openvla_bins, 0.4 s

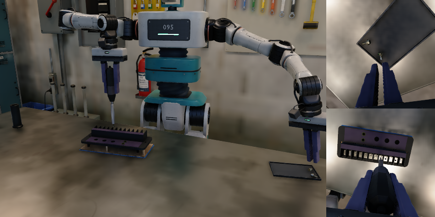R -207 -75 1132, 1 95 30, -97 -7 24, 33. L 517 170 968, 21 93 29, -64 -9 76, 9. Base. Camera 495, 0 -96 -29

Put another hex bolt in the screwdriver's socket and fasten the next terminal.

128 146 134 128 128 128 0 125 144 130 128 128 128 19 128 128 128
